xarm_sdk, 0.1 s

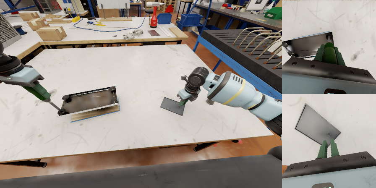R 512 -291 59, 0 0 -100, 34 -94 0, 12. L 482 389 238, 0 0 -100, 22 98 0, 30. Base. Camera 195 -6 539, 65 -5 -76, -8 -100 0
right.set_servo_cartesian([511.7, -290.7, 58.7, -180.0, 0.0, 20.0])
right.set_gripper_position(95)
left.set_servo_cartesian([481.5, 389.2, 238.2, -179.8, -0.2, 167.4])
left.set_gripper_position(235)
base.move(0.0, 0.0, 0.0)

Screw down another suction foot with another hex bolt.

right.set_servo_cartesian([511.5, -290.8, 58.8, -180.0, -0.1, 20.0])
left.set_servo_cartesian([480.4, 388.8, 239.2, -179.9, -0.3, 167.4])
left.set_gripper_position(7)
base.move(-0.1, -0.1, 0.0)
